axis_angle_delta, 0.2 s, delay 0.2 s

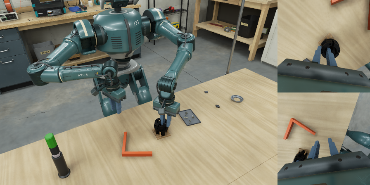R 399 -200 133, 0 1 -100, -94 -34 0, 30. L 540 -16 76, 0 0 -100, -87 -49 0, 18. Base. Camera 1119 -418 721, -75 35 -56, 46 89 -5

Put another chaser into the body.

right position: 0.0 0.0 0.0; rotation: 0.96 -0.15 -0.24 0.1
left position: 0.0 0.0 -0.3; gripper: 3.3
